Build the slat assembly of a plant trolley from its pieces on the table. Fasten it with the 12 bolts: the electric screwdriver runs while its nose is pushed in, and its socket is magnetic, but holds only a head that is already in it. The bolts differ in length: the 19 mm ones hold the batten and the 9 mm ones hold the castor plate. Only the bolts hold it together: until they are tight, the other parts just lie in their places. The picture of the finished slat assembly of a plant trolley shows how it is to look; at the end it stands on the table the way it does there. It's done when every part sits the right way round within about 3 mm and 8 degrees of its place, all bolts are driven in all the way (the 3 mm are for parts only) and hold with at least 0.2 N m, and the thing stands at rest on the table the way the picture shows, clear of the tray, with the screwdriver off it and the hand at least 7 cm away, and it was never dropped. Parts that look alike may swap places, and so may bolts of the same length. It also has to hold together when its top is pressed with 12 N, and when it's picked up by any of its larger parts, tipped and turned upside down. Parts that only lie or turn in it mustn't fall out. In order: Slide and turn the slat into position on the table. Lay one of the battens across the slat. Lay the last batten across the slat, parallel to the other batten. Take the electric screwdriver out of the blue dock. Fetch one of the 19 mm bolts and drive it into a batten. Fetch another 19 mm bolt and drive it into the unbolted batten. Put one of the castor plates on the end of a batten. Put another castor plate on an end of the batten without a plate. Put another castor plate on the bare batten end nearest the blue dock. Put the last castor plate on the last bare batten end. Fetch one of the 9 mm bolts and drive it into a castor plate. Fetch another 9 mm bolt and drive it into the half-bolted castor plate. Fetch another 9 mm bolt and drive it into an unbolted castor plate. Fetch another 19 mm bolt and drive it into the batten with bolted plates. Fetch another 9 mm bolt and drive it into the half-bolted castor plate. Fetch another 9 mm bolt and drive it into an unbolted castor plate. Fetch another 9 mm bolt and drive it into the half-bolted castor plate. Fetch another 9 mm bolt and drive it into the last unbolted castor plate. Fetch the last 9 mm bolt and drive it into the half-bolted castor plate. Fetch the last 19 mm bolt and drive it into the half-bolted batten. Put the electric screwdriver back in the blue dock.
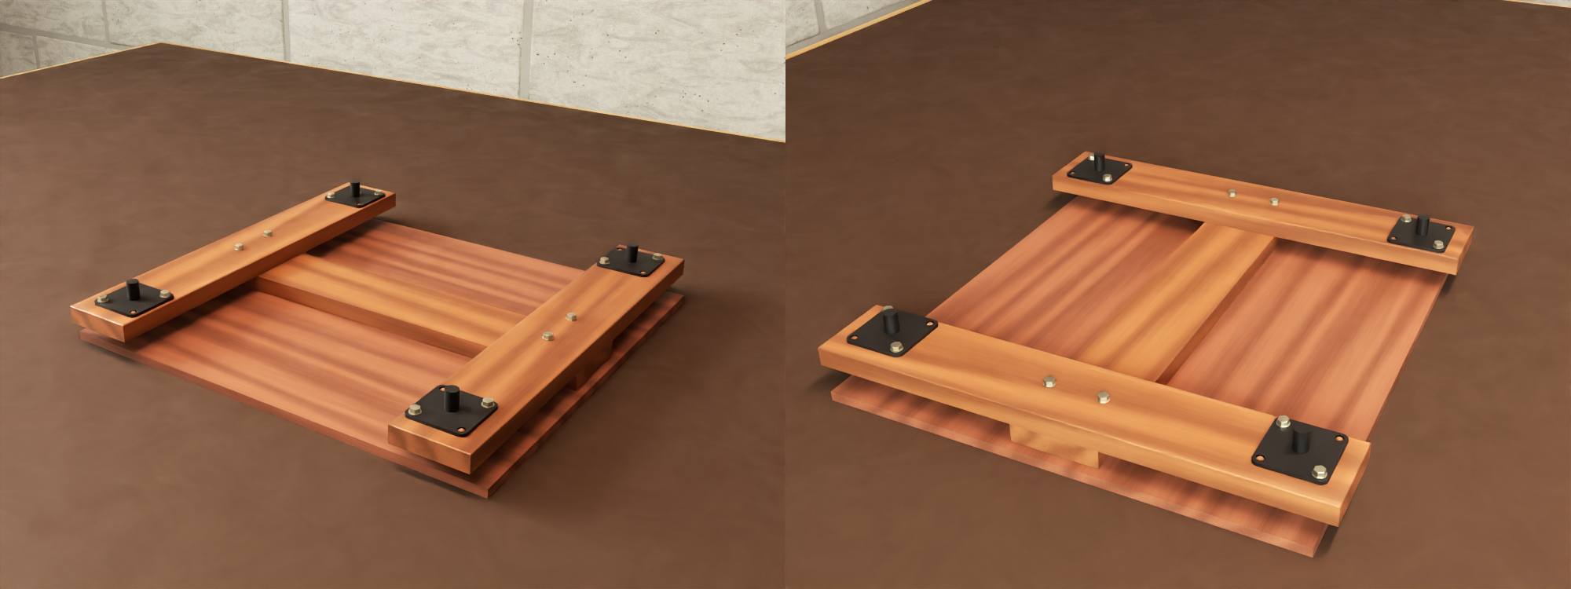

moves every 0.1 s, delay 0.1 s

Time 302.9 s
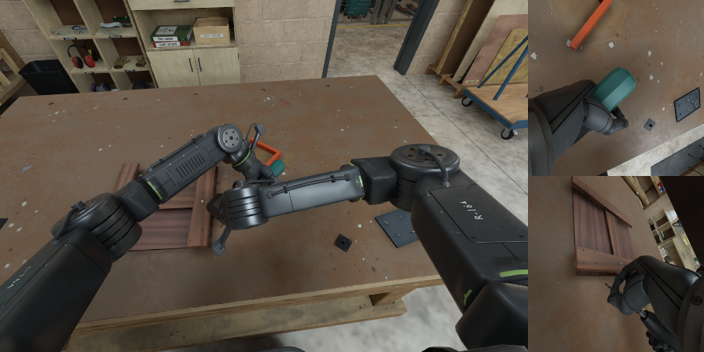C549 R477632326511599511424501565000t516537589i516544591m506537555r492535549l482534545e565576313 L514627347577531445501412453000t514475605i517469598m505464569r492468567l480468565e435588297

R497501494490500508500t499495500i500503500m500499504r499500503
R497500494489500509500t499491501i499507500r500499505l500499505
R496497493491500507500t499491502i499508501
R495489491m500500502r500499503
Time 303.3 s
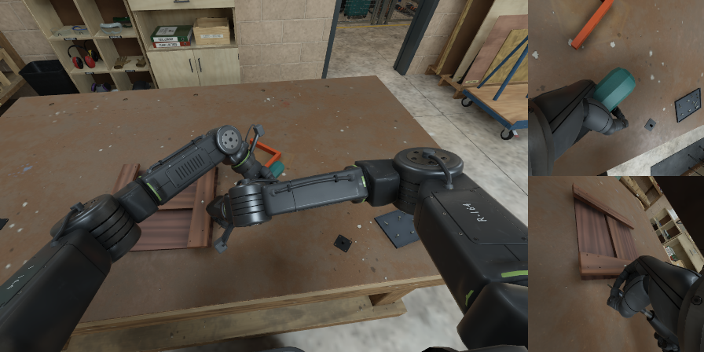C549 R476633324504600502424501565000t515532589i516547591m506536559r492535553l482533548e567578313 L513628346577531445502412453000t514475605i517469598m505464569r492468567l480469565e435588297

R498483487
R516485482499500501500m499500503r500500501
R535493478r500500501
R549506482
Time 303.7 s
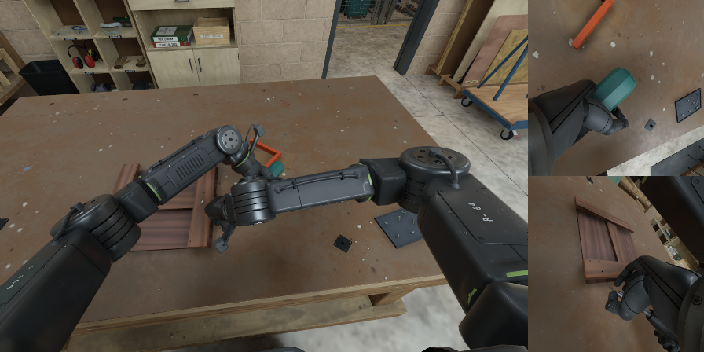C549 R477629320501600499424501565004t515528591i515551592m505536561r492534555l482533550e569577312 L513628346578531445502412453000t514475605i517469598m505464569r492468567l480469565e435588297

R552515487e550501481
R544518493
R533516496
R519510498
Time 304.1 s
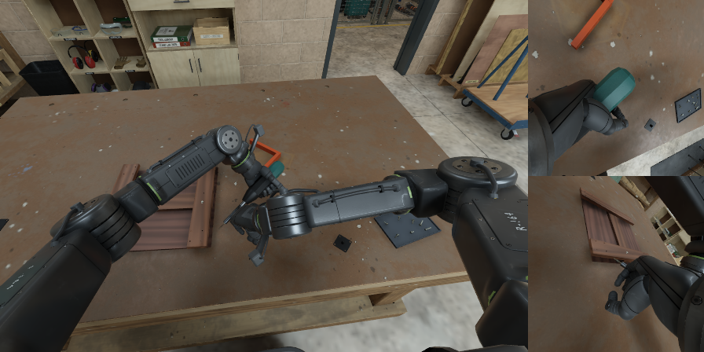C549 R492633317500600499424501565004t515528591i515552592m505536562r492534555l482533550e583577307 L513628347577531445502412453000t514475605i517469598m505464569r492468567l480469565e434588297

R509505498
hold
hold
hold
hold
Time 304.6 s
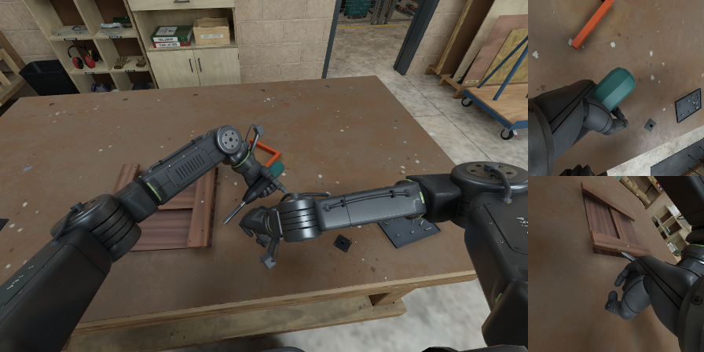C549 R496635316501600499424501565004t515528591i515552592m505536562r492534555l482533550e588578305 L513628347577531445502412453000t514475605i517469598m505464569r492468567l480469565e434588297

hold
hold
hold
hold
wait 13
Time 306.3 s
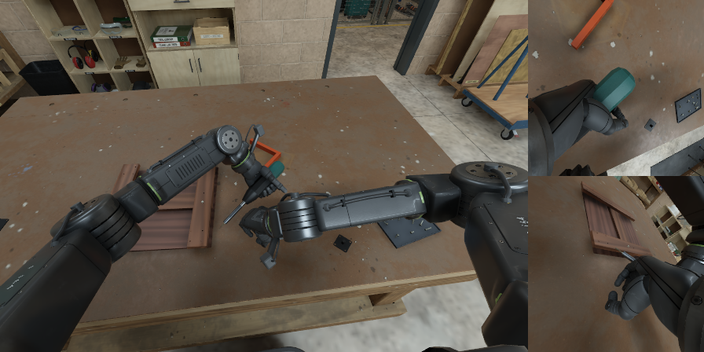C549 R496635316501600499424501565004t515528591i515552592m505536562r492534555l482533550e588578305 L513628347577531445502412453000t514475605i517469598m505464569r492468567l480469565e434588297

hold
hold
hold
hold
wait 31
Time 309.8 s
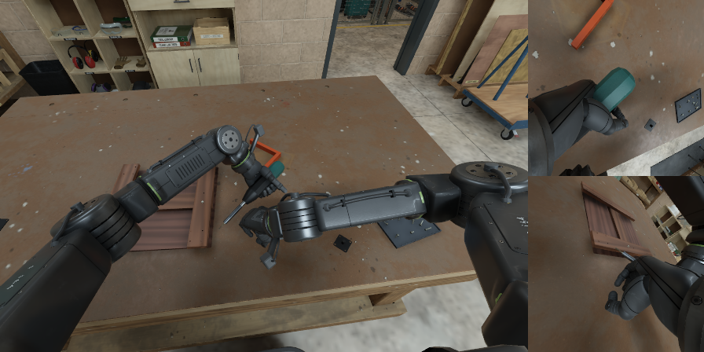C549 R496635316501600499424501565004t515528591i515552592m505536562r492534555l482533550e588578305 L513628347577531445502412453000t514475605i517469598m505464569r492468567l480469565e434588297

hold
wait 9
L497497499
L490495501503499500500e488495500
L480491502506497499500e475493498
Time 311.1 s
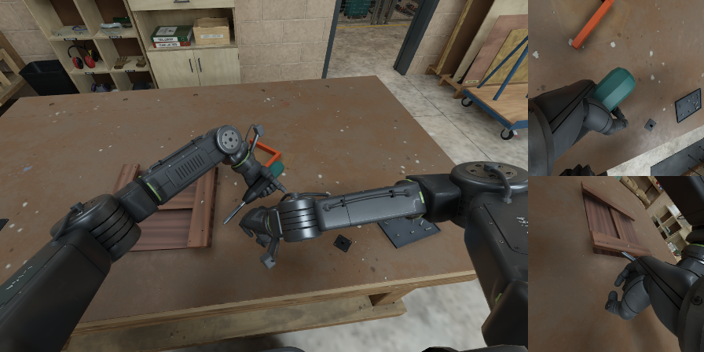C549 R496635316501600499424501565004t515528591i515552592m505536562r492534555l482533550e588578305 L513627347578531445502412453000t514475605i517469598m505464569r492468567l480469565e434588297

L466485504510495497500
L454478506513493496500
L444473506516492494500e443495478
L439471506518492494500
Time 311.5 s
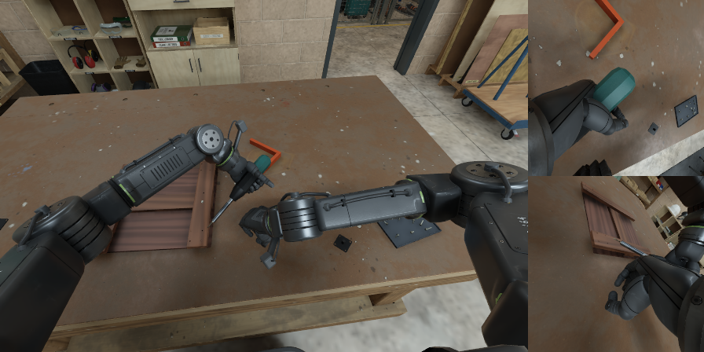C549 R496635316501600499424501565004t515528591i515552592m505536562r492534555l482533550e588578305 L503623349582534453502417444000t514475605i517469598m505464569r492468567l480469565e424587295

L437471506518492494500
L436472505519491494500
L436474505518491494500
L436475503519491493500
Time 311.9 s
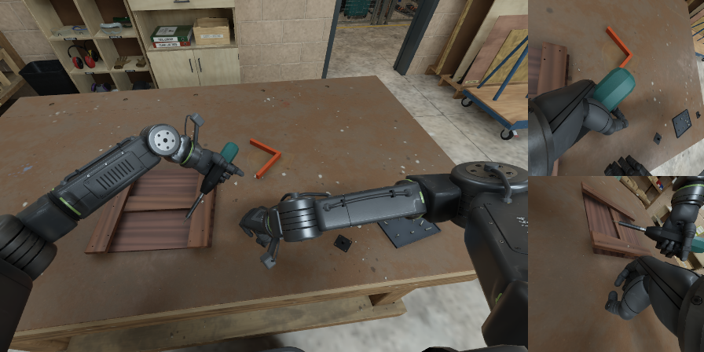C549 R496635316501600499424501565004t515528591i515552592m505536562r492534555l482533550e588578305 L484615352588535469503430429000t514475605i517469598m505464569r492468567l480469565e406586286

L435476501519491493500
L435477499519491493500
L435478496519491494500
L435479495518491494500
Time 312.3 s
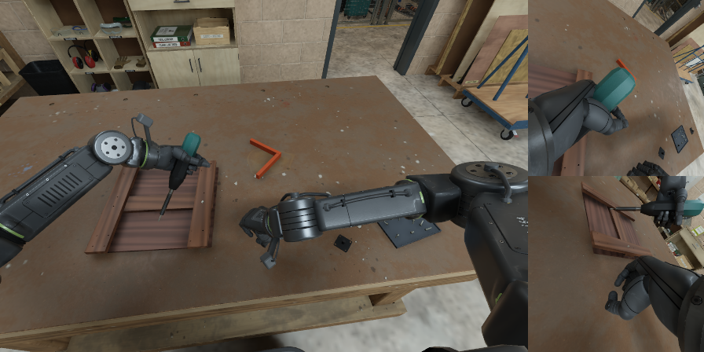C549 R496635316501600499424501565004t515528591i515552592m505536562r492534555l482533550e588578305 L464607354593533485506446416000t514475605i517469598m505464569r492468567l480469565e393586273

L434480494518491494500
L433482494518491494500
L433483493519490494500
L433485491519490493500
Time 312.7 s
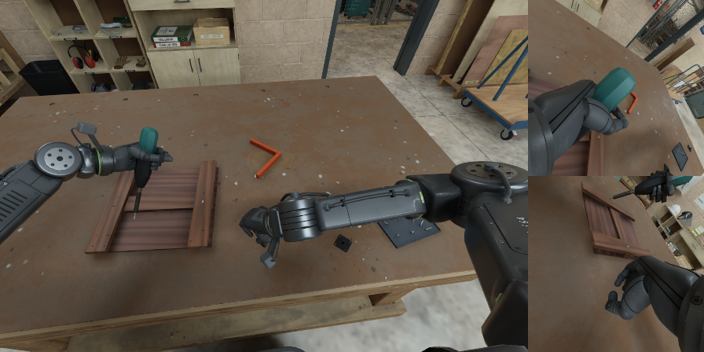C549 R496635316501600499424501565004t515528591i515552592m505536562r492534555l482533550e588578305 L443601353596527500511463408000t514475605i517469598m505464569r492468567l480469565e384585259

L433487489519490493500
L433488488519491493500
L432490488519491494500
L433491488520490493500
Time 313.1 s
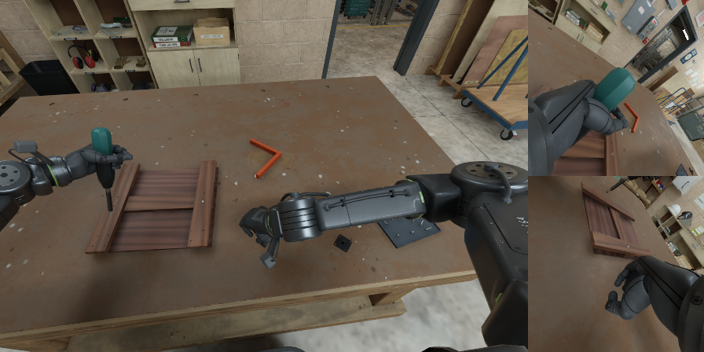C549 R496635317501600499424501565004t515528591i515552592m505536562r492534555l482533550e588578305 L421597352597518516519481404000t514475605i517469598m505464569r492468567l480469565e380587247

L433493486520490493500
L436494485519490493500
L439496485518491493500
L446497485516492494500e518526504
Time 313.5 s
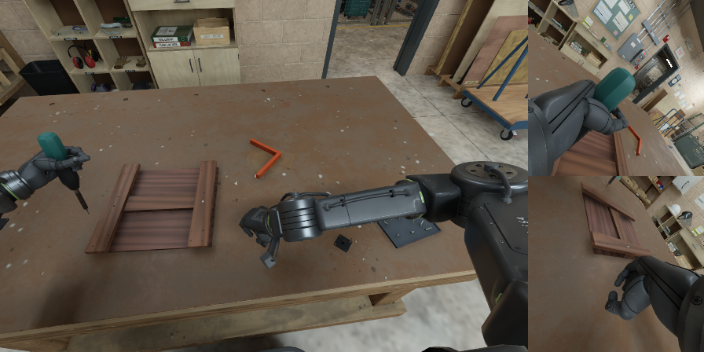C549 R496635317501600499424501565004t515528591i515552592m505536562r492534555l482533550e589578305 L400594349596506529529500404000t514475605i517469598m505464569r492468566l480469565e383594241

L458499488513494495500
L471500491510496496500
L485500494
hold
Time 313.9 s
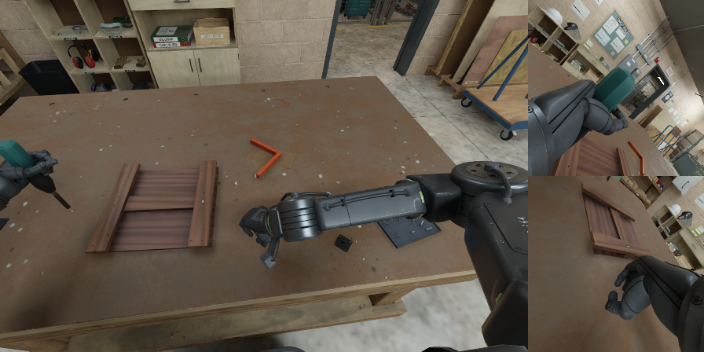C549 R496635317501600499424501565004t515528591i515552592m505536562r492534555l482533550e589578305 L386593345593496535536512407000t514475605i517469598m505464569r492468566l480469565e388600241

hold
hold
hold
hold
hold
